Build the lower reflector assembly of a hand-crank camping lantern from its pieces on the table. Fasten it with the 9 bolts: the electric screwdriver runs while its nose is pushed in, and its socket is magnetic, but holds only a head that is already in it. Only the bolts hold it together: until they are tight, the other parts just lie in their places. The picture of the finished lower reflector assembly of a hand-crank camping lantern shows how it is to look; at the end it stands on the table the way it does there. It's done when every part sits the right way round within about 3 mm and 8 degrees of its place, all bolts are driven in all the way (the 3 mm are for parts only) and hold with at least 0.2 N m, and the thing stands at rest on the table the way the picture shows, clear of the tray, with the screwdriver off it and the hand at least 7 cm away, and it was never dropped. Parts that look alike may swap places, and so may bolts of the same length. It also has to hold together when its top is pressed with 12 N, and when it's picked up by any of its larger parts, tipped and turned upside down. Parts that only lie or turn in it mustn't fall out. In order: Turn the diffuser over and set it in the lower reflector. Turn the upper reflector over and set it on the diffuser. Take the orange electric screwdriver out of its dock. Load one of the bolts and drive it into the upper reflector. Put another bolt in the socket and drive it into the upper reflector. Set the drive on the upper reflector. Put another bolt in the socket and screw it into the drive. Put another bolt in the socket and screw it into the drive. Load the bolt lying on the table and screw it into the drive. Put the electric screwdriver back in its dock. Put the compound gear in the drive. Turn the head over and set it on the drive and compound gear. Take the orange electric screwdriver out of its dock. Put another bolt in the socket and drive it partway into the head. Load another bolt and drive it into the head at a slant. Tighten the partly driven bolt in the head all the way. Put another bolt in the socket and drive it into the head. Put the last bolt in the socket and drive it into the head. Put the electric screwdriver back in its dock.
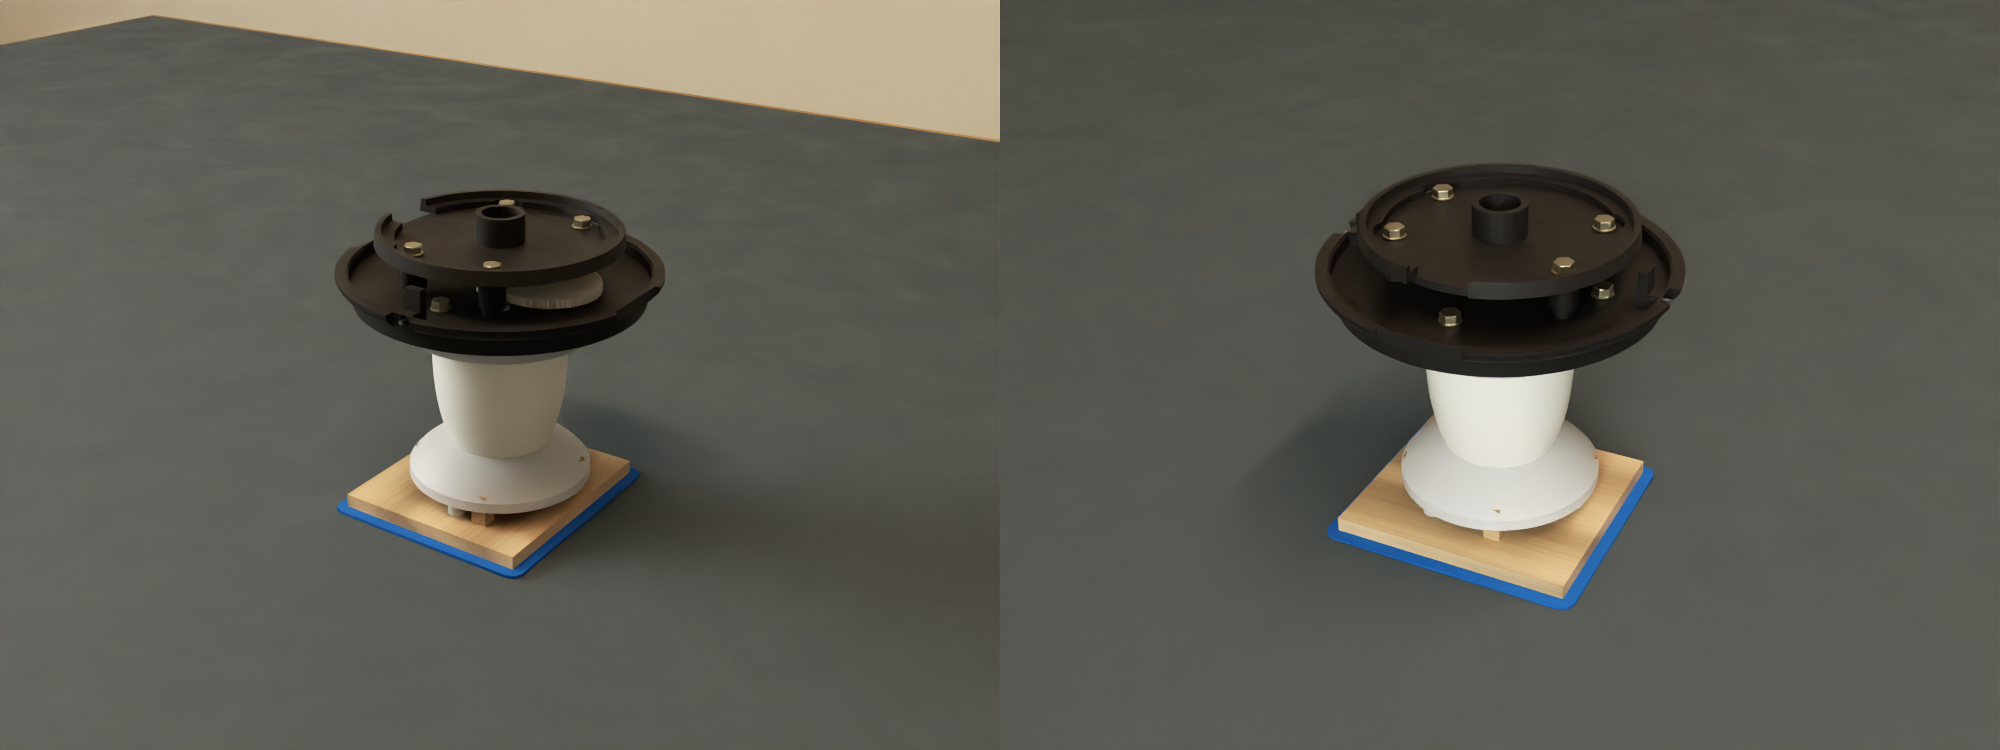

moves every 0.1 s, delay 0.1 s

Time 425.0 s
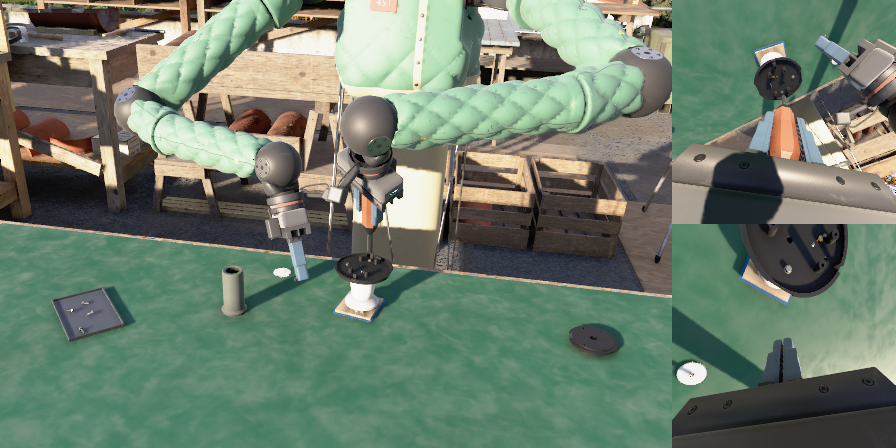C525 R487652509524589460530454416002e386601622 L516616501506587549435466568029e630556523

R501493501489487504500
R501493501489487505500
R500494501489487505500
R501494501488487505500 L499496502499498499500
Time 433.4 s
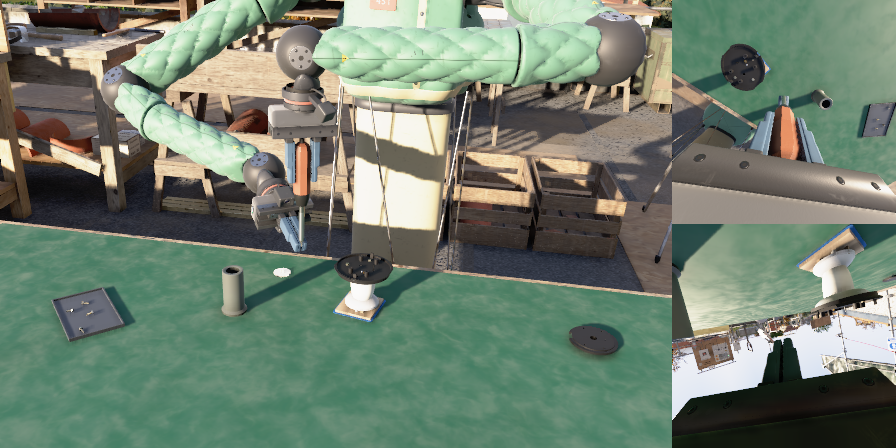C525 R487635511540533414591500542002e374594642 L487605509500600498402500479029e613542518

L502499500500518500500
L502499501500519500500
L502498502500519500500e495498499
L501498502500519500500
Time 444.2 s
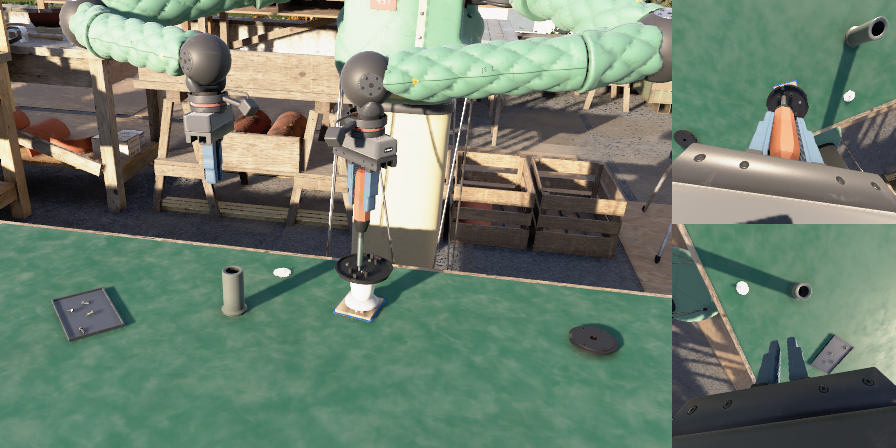C525 R445608523503600493473494404012e363551624 L512612501499600499437500577029e638540522

R496494502502518500500
R496494501502518500500
R496494501502518500500
R496494502501517500500
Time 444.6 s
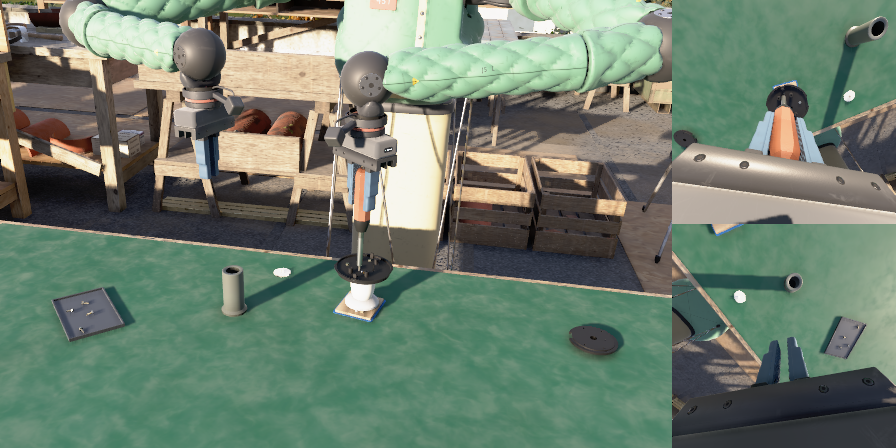C525 R442606523502600496447497415012e363552624 L512613501499600499437500577029e638540522

R496494502501518500500
R497494502501518500500
R497494501501518500500e502499494
R496494501501517500500
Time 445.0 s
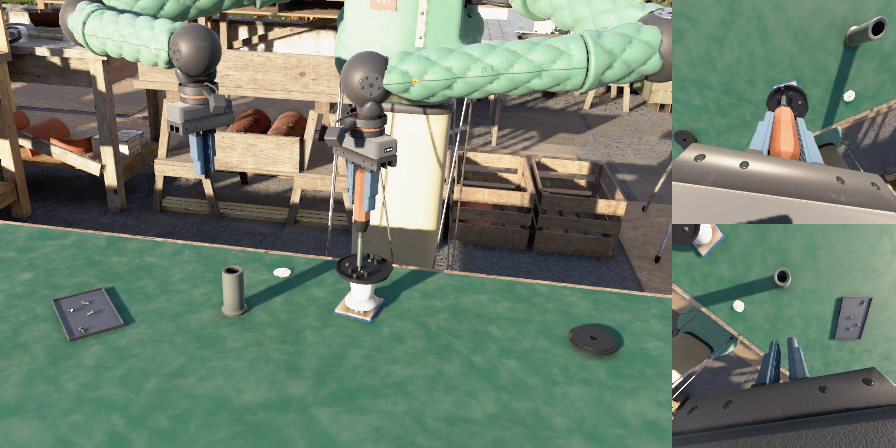C525 R440605524501600497426499432012e362551625 L512612501499600499437500577029e638541522

R496494501501518500500
R496495501501517501500
R497495501501518501500
R497494501501518500500
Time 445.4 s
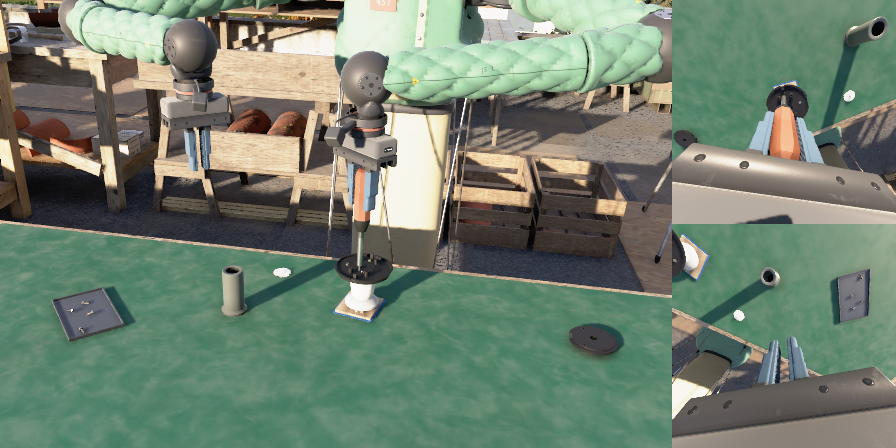C525 R438603524500600499411499455012e362551625 L512612501499600499437500577029e638541522

R497494501500518500500
R497494501500518500500
R497494501500518500500
R497494501500518500500
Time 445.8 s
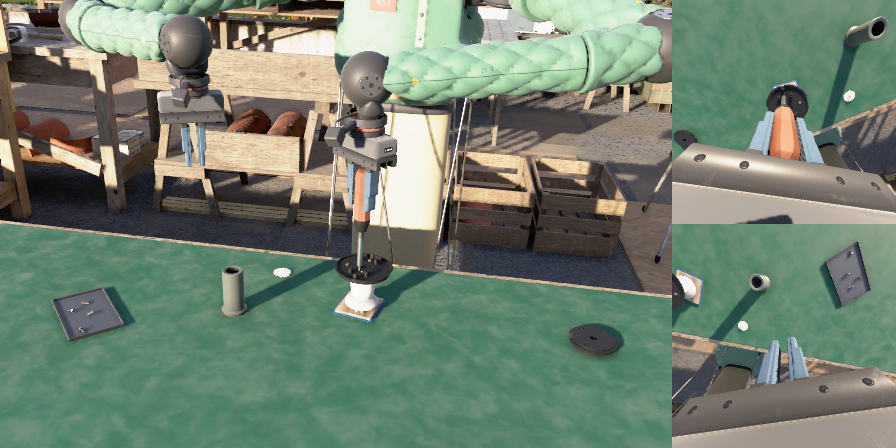C525 R436601524500600499402499481012e361551626 L512612501499600499437500577029e638541522

R498494501501518500500
R498494501501518500500e502499495
R498495500500515500500
R498495501500513500500
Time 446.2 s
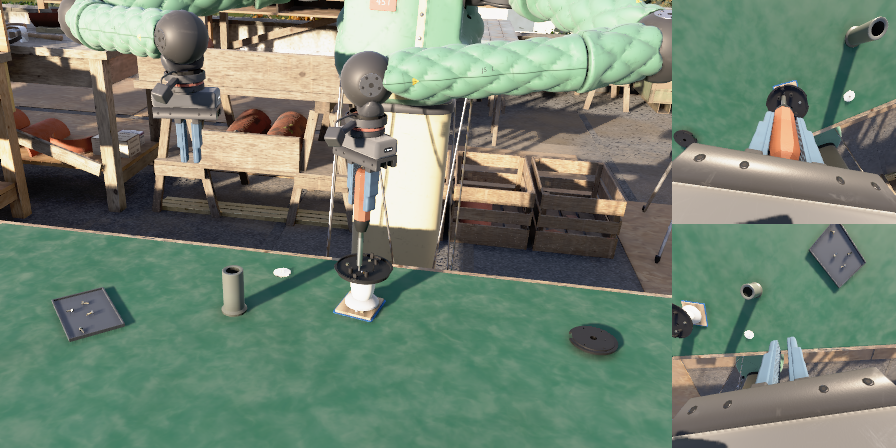C525 R435599524500600500400500507012e361550627 L512612501499600499437500577029e638541522

R499496502500510500500
R500497501500506501500
R500498501500503501500
hold
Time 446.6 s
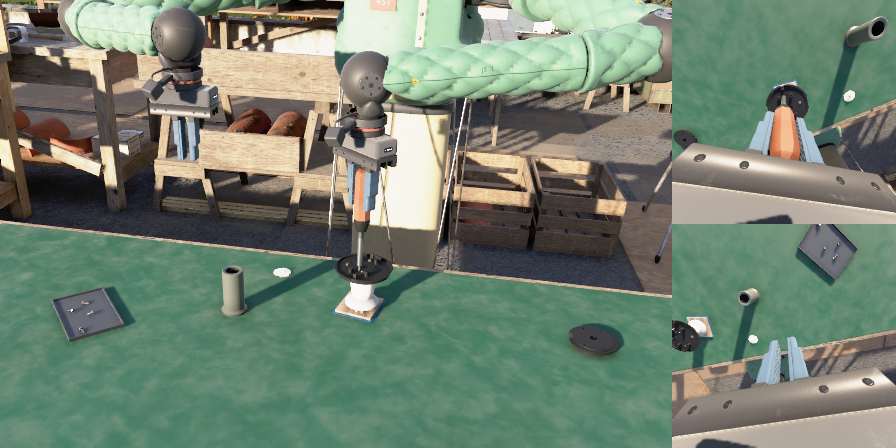C525 R434599525499600500402499518012e361550627 L512612501499600499437500577029e638541522

hold
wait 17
L500499500
L499501499
L499503499
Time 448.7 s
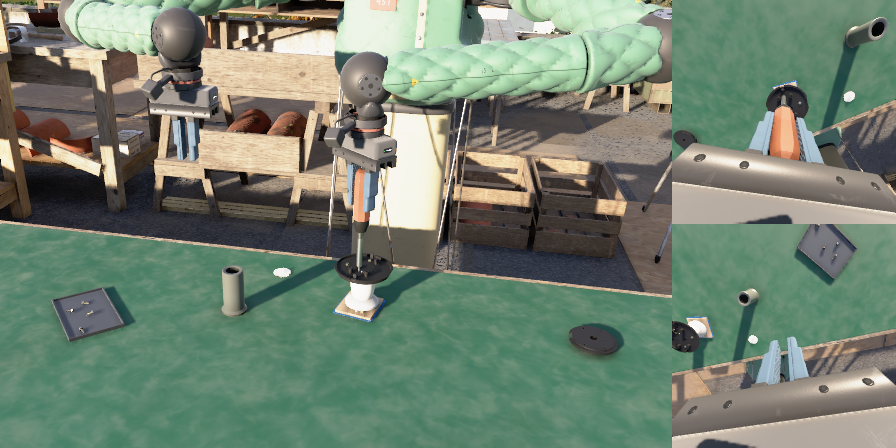C525 R434599525499600500402499518012e361550627 L512613501499600500437500577029e637541522

L500503500
L501502501
L501501502
hold
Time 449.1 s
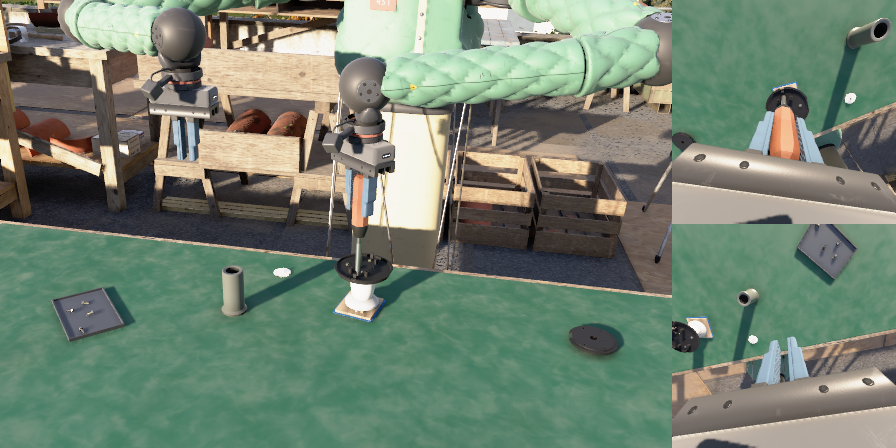C525 R434599525499600500402499518012e361550627 L512615500499600500437500577029e637542522

L501499501
L501499501
L501499501
L501499501
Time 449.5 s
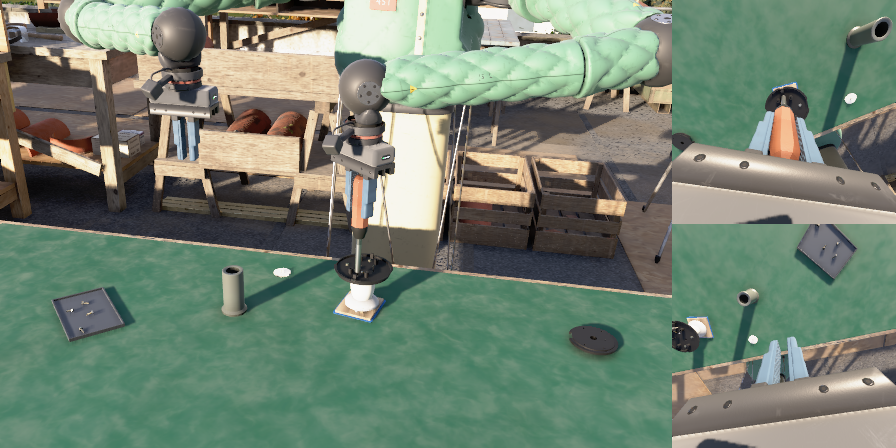C525 R434599525499600500402499518012e361550627 L511616500499600499437500577029e637542522

L501499501
L501499501
hold
hold
hold
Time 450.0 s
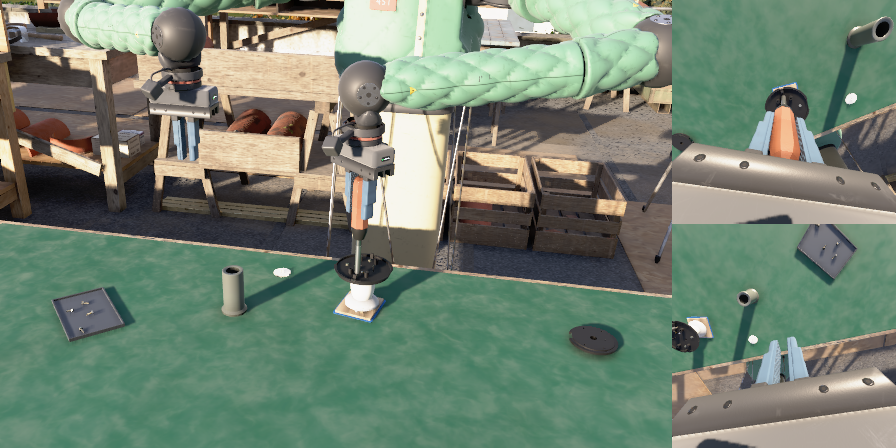C525 R434599525499600500402499518012e361550627 L511616500499600499437500577029e637543522

hold
L501499501
L502501501
L502503501
L502503501
L501503501
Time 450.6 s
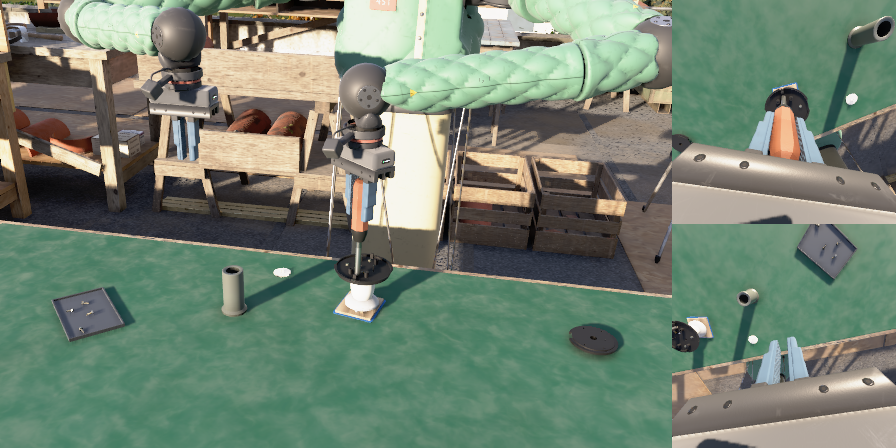C525 R434598525499600500402499518012e361550627 L512617500499600499437500577029e637543522

L501504501
hold
L502503501
hold
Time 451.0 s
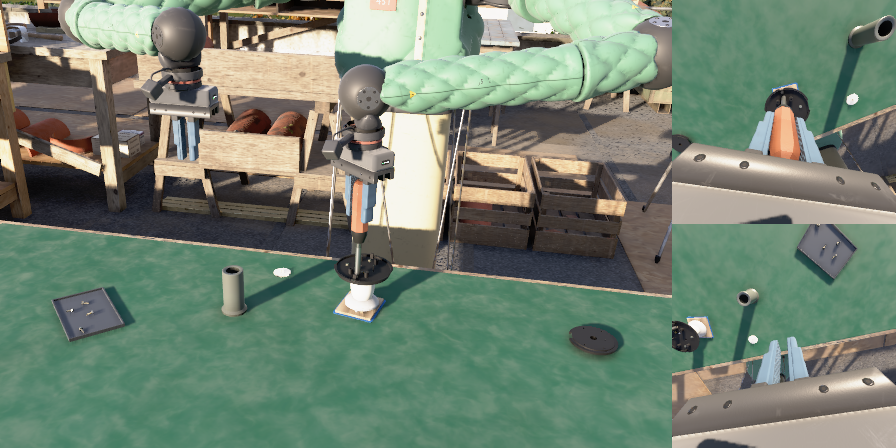C525 R434599525499600500402499518012e361550627 L511618500499600499437500577029e637544522

hold
L501503501
hold
hold
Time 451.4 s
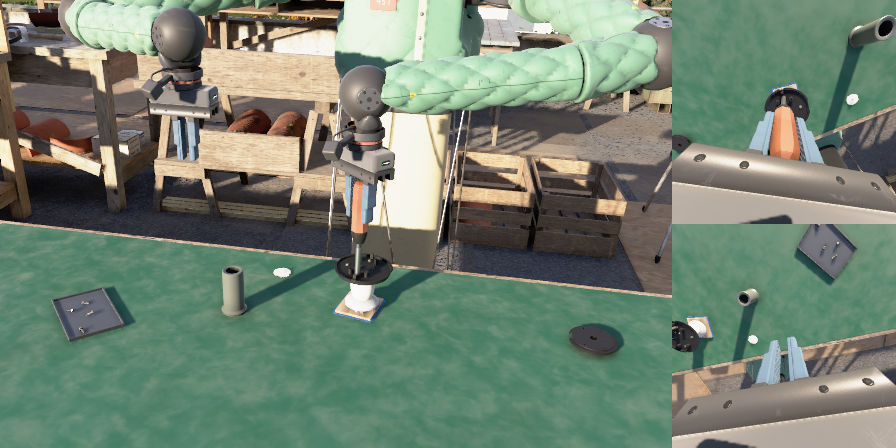C525 R434599525499600500402499518012e361550627 L511618500499600499437500577029e636544522

hold
hold
hold
hold
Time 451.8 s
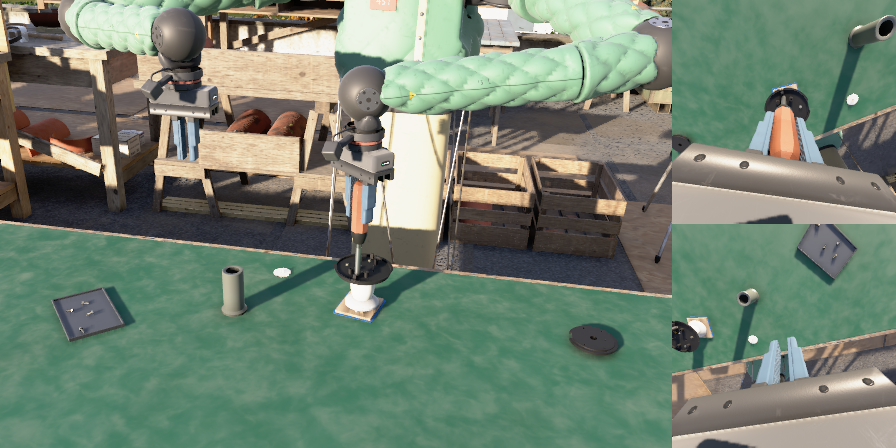C525 R434599525499600500402499518012e361550627 L511618500499600499437500577029e636544522

hold
hold
L501503501
hold
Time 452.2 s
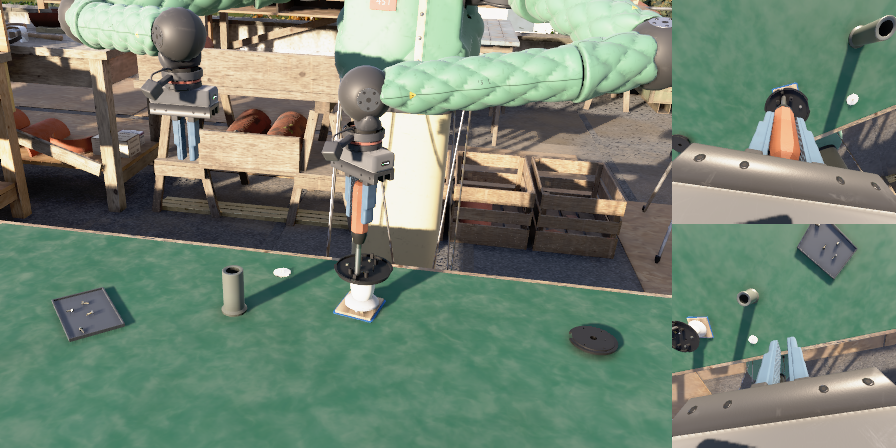C525 R434599525499600500402499518012e361550627 L511618500499600499437500577029e636544522

hold
hold
hold
hold
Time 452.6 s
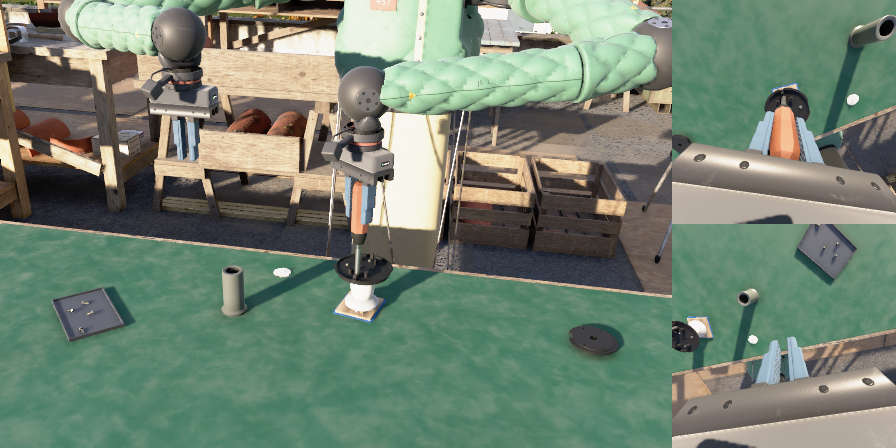C525 R434599525499600500402499518012e361550627 L511618500499600500437500577029e636544522

hold
hold
L501503502
hold
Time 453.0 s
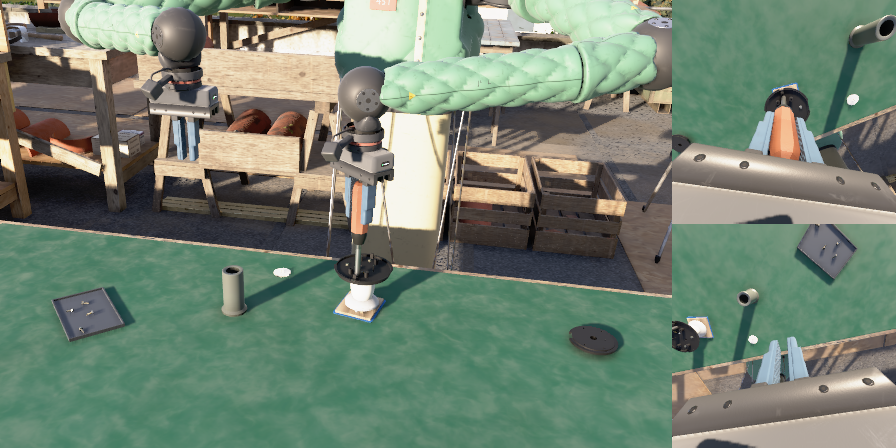C525 R434599525499600500402499518012e361550627 L511618500499600499437500577029e636544522

hold
L501502501
hold
hold
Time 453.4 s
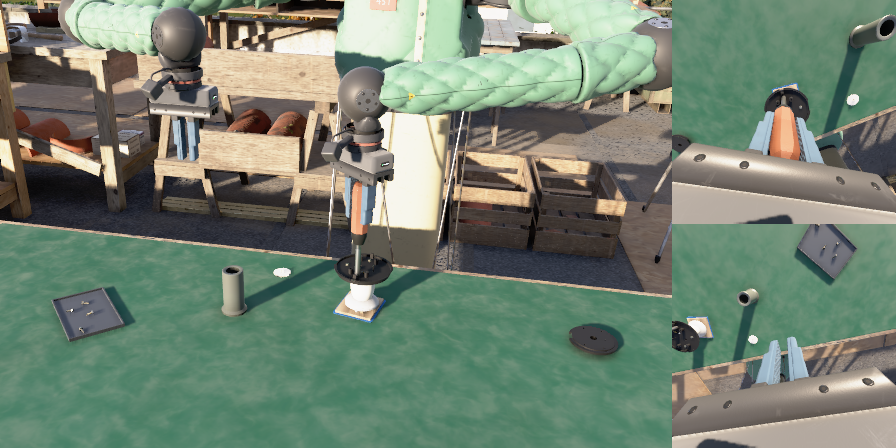C525 R434599525499600500402499518012e361550627 L511618500499600499437500577029e636544522

hold
L502502501
hold
hold
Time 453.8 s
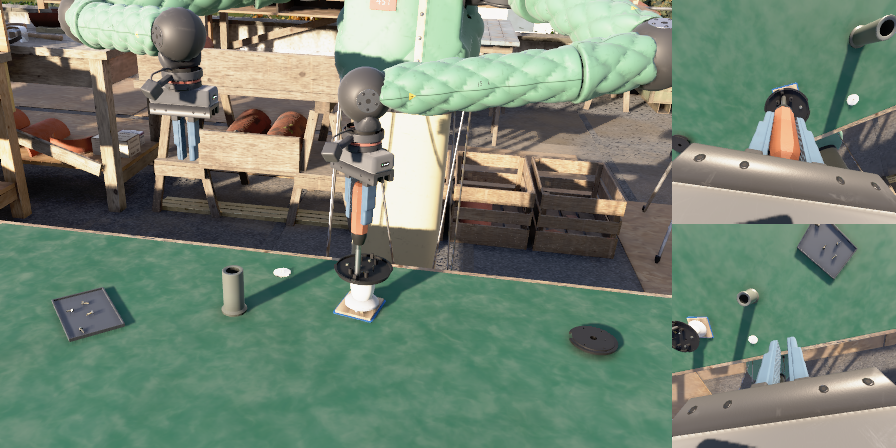C525 R434599525499600500402499518012e361550627 L511619500499600499437500577029e636544523

hold
L501502501
hold
hold
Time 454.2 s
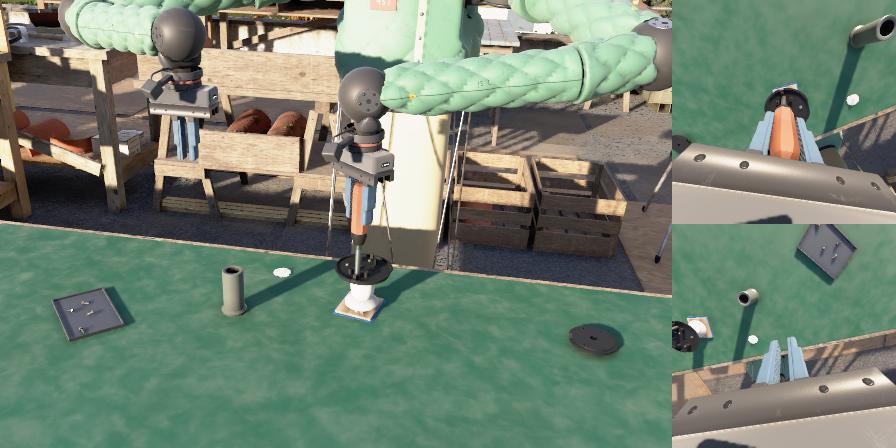C525 R434598525499600500402499518012e361550627 L511619500499600499437500577029e636544522

L502503501
hold
L501501502
L501499502500500500500e493499498
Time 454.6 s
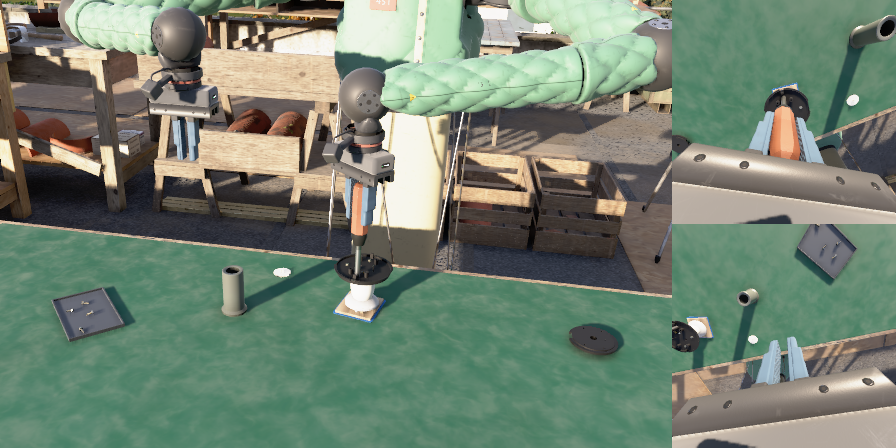C525 R434598525499600500402499518012e361550627 L511619500499600499437500577029e636544523

L501499502
L501498501
hold
hold
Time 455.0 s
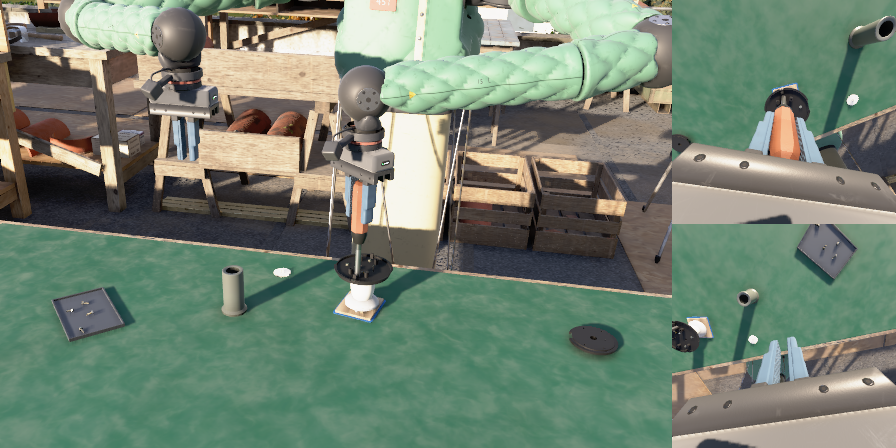C525 R434599525499600500402499518012e361550627 L511618500499600499436500577029e636543522

hold
hold
hold
hold
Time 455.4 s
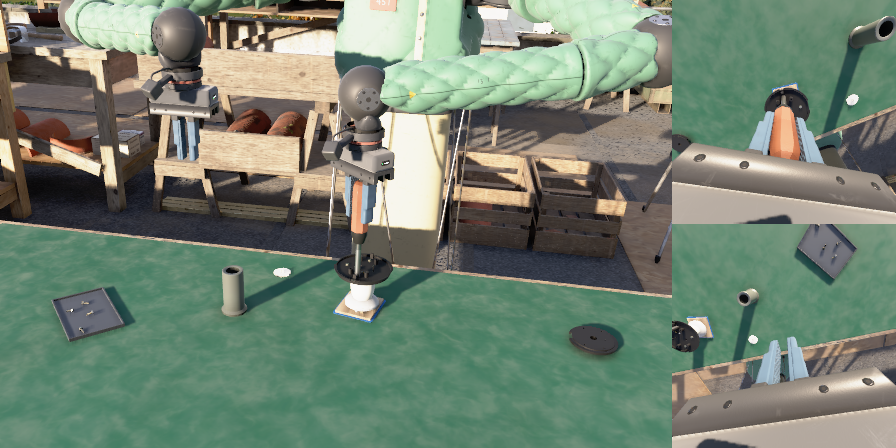C525 R434598525499600500402499518012e361550627 L511618500499600499436500577029e636543522

L501500502499500500500
L501500504498500500500
L502500506495500501500
L502500509493500501500
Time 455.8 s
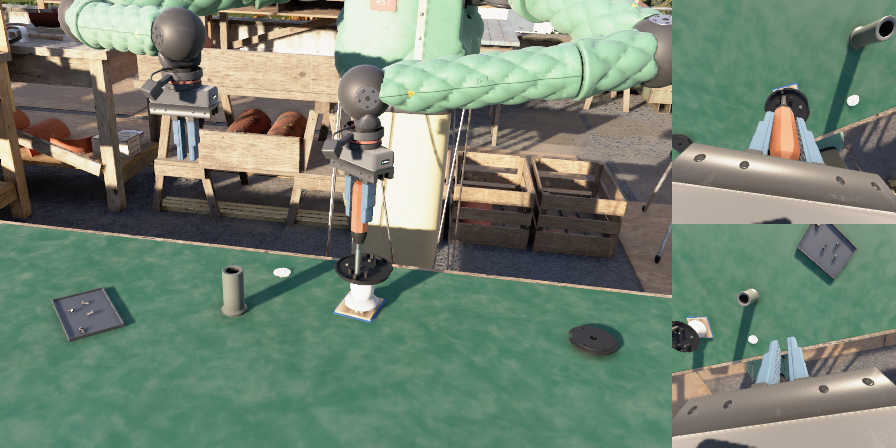C525 R434599525499600500402499518012e361550627 L512618502499600495436503577029e637543522

L503500512490500501500
L503501514487500502500
L503503515485500502500
L503503515486500502500
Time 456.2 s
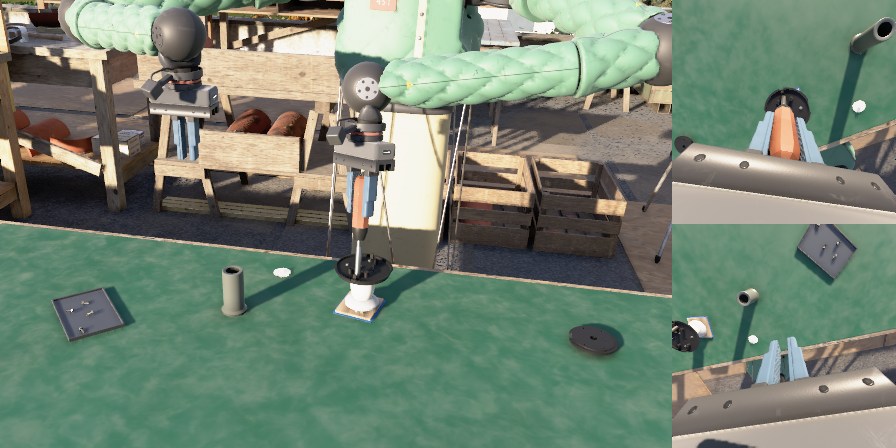C525 R434598525499600500402499518012e361550627 L512618507496597475436517575029e639543523

L503504515486500502500
L502504514486500502500e497505500
L502504512488500502500
L502501509492500502500
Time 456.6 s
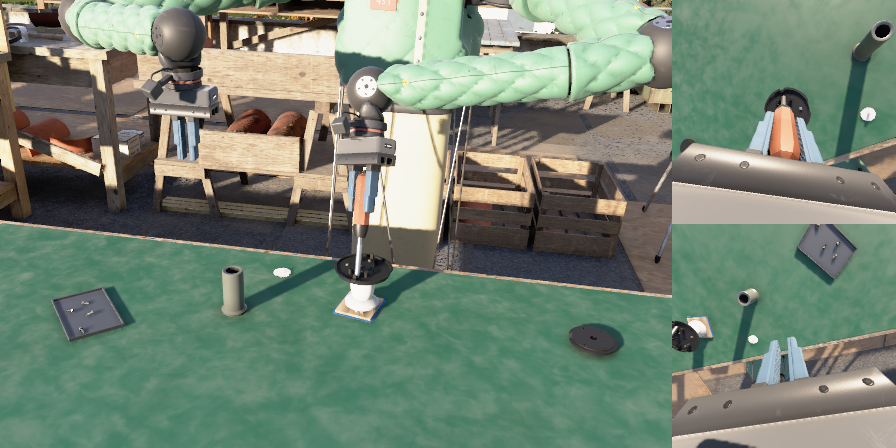C525 R434598525499600500402499518012e361550627 L513620512494589455436531570029e640544523

L502496507495500501500
L502492505497500500500
L502488505
L501486505
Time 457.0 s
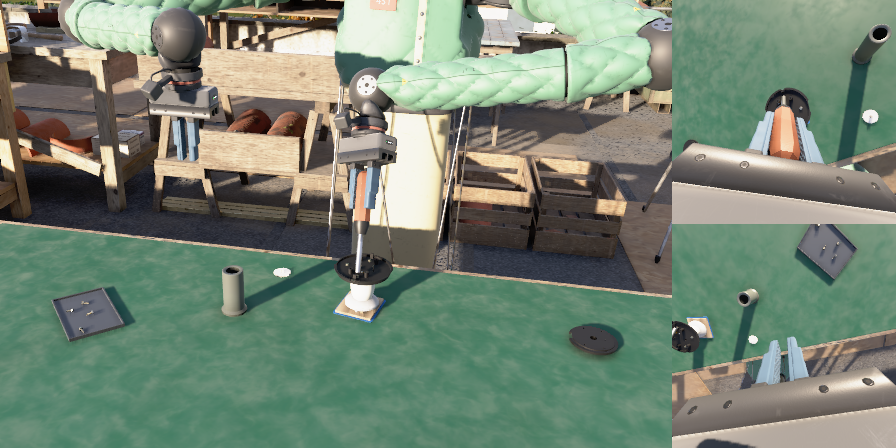C525 R434599525499600500402499518012e361550627 L513618514493587450435534568029e640544523

L501488504
L501492502e498496499
L501495501
hold
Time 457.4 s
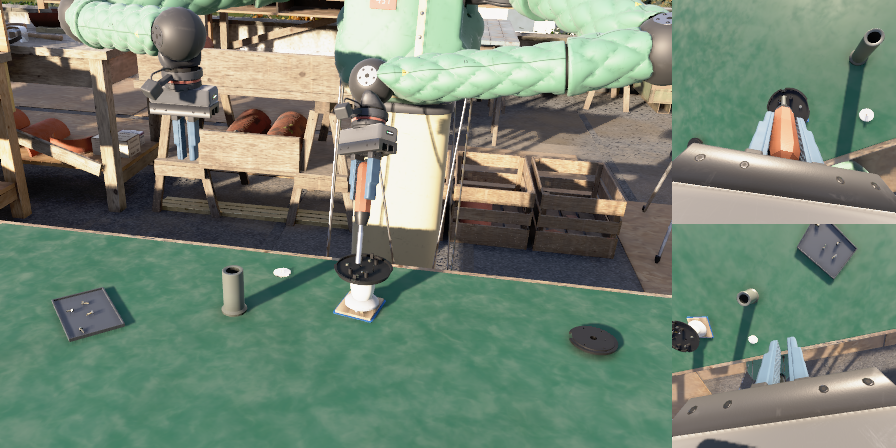C525 R434598525499600500402499518012e361549627 L513615515493587450435534568029e640542523

hold
L502498501499500501500
hold
hold
